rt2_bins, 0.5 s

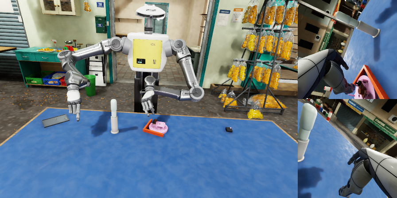R 605 -361 124, 20 7 -98, 92 34 21, 53, tips 11 4 134, 16 99 136, 6 47 80, -11 43 71. L 494 45 101, 46 36 -81, -85 43 -29, 32, tips 13 -15 134, 16 -80 136, 7 -47 80, -11 -44 71. Base. Camera 1391 39 628, -90 -1 -43, -3 100 5

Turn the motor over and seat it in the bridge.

0 128 128 128 128 128 128 125 128 128 128 128 128 128 128 128 128 128 128 128 122 169 115 88 163 176 207 129 123 128 128 136 127 128 128 128 128 128 128 128 128 128
